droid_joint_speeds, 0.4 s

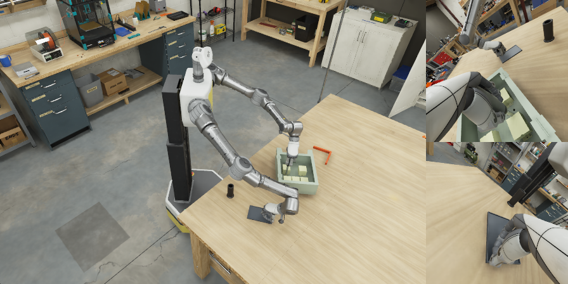R joints 48 59 -70 50 110 -94 -150, 508 -570 10, 0 0 -100, -82 58 0, 0, tips 19 44 122, 20 56 123, 7 48 69, -11 46 61. L joints 72 3 -64 60 81 -60 -32, 645 -210 137, 3 7 -100, 6 100 8, 21, tips 16 -31 133, 27 -67 134, 7 -70 134, -11 -46 60. Torso joints 775. Base. Camera 288 -1589 1554, -7 73 -68, 100 8 -1

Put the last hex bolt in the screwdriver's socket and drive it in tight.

[0.00, 0.00, 0.00, 0.00, 0.00, 0.00, 0.00, 1.00, 0.000, 0.000, 0.000, 0.000, 0.000, 0.000, 0.000, 0.000, 0.000, 0.000, 0.000, 0.000, 0.00, 0.00, 0.00, 0.00, 0.00, 0.00, 0.00, 0.94, 0.000, 0.000, 0.000, 0.000, 0.000, 0.000, 0.000, 0.000, 0.000, 0.000, 0.000, 0.000, 0.000, 0.000, 0.000, 0.000]
